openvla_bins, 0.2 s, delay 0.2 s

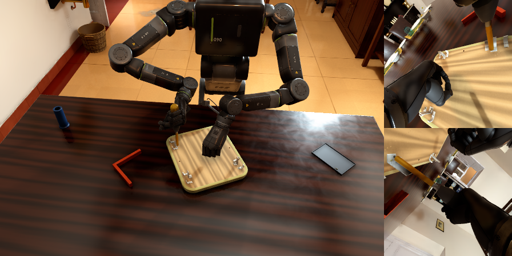R -116 -9 1126, -82 45 -35, 57 61 -56, 0, tips 16 52 119, 25 50 126, 5 39 119, -10 38 73, -22 37 70. L 74 106 1195, 1 73 69, 59 -56 58, 0, tips 17 -40 106, 19 -51 107, 6 -44 67, -10 -42 61, -21 -41 55. Base. Camera 943, -1 -73 -68

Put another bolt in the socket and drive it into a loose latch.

128 128 129 128 128 128 0 128 128 128 128 128 128 128 128 128 128 128 128 128 128 128 128 128 128 128 128 128 0 128 128 128 128 128 128 128 128 128 128 128 128 128 128 128 128 128 128
